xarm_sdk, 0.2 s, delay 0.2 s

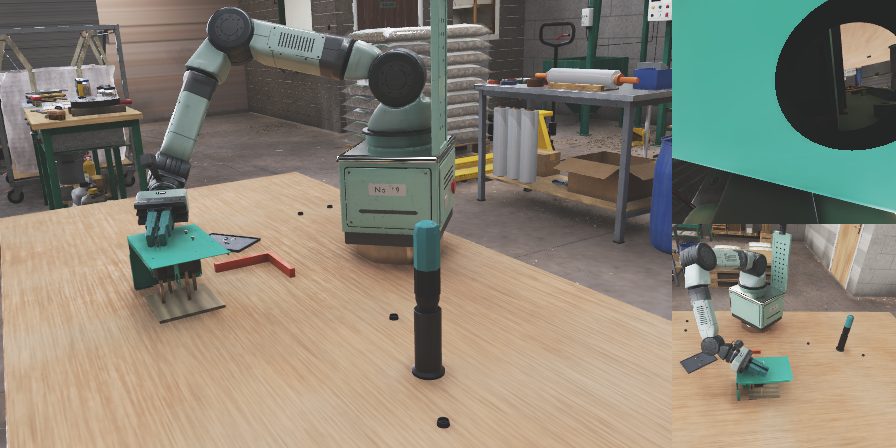R 367 385 139, -37 86 -34, -92 -39 0, 12. Camera -294 1335 479, 30 -91 -29, -95 -30 -5
arm.set_servo_cartesian([366.9, 384.7, 138.9, -179.4, 70.0, -66.4])
arm.set_gripper_position(110)

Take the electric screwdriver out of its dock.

arm.set_servo_cartesian([366.7, 384.9, 143.3, -179.4, 70.0, -66.3])
arm.set_gripper_position(200)
